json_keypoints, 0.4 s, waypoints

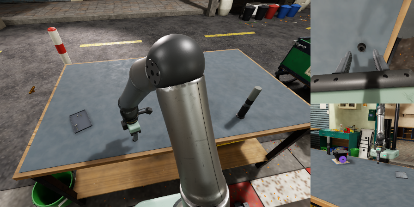R 433 167 57, 0 0 -100, -97 -26 0, 50. Base. Camera 12 135 694, 69 -13 -71, -18 -98 0
{"arm": {"points": [433.1, 167.6, 176.7, 466.6, 176.4, 56.7, 399.4, 158.4, 56.8]}, "base": [0.0, 0.0, 0.000]}

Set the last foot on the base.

{"arm": {"points": [432.6, 167.7, 169.3, 465.1, 175.7, 49.5, 401.8, 158.8, 49.1]}}
